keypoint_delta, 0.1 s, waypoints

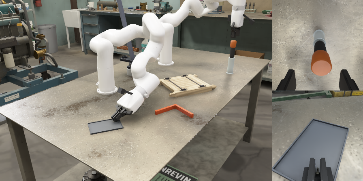R -109 569 1030, -68 43 -60, -66 0 75, 6. L 637 325 1650, 0 100 0, -64 0 -77, 62. Camera 596, -1 39 92, 100 3 0

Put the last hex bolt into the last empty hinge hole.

R500496500497500505505500495 L499499500501501500502500499
